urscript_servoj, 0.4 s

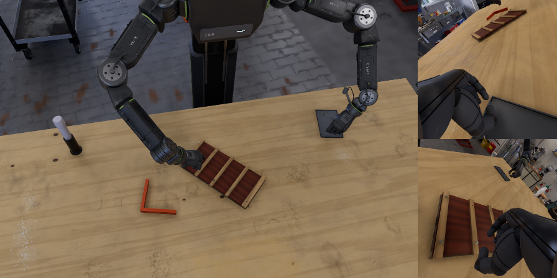R joints 70 46 -102 78 124 -51 -87, 486 -192 77, 0 0 -100, -15 99 0, 12, tips 14 22 90, 14 56 92, 5 36 62, -8 34 55, -18 33 50. L joints 47 72 -90 73 -35 47 97, 391 401 39, -22 -17 -96, -63 78 1, 5, tips 15 -27 90, 15 -52 92, 5 -37 62, -8 -34 55, -18 -33 50. Torso joints 786. Base. Camera 1106 -252 1200, -54 10 -84, 18 98 1
servoj([1.2177, 0.7991, -1.7807, 1.3589, 2.1609, -0.8901, -1.5252]) # right
rq_move(218) # right
set_thumb([0.014, 0.022, 0.090]) # right
set_index([0.014, 0.056, 0.092]) # right
set_middle([0.005, 0.036, 0.062]) # right
set_ring([-0.008, 0.034, 0.055]) # right
set_little([-0.018, 0.033, 0.050]) # right
servoj([0.8249, 1.2608, -1.5702, 1.2808, -0.6191, 0.8143, 1.6845]) # left
rq_move(239) # left
set_thumb([0.015, -0.027, 0.090]) # left
set_index([0.015, -0.052, 0.092]) # left
set_middle([0.005, -0.037, 0.062]) # left
set_ring([-0.008, -0.034, 0.055]) # left
set_little([-0.018, -0.033, 0.050]) # left
set_torso([0.786])
set_base([0.000, 0.000, 0.0000])

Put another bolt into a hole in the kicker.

servoj([1.2060, 0.7884, -1.7704, 1.3205, 2.1779, -0.9078, -1.5538]) # right
set_index([0.015, 0.057, 0.092]) # right
servoj([0.8368, 1.2514, -1.5756, 1.2829, -0.6366, 0.8093, 1.7086]) # left
rq_move(238) # left
set_base([-0.041, 0.060, 0.0031])
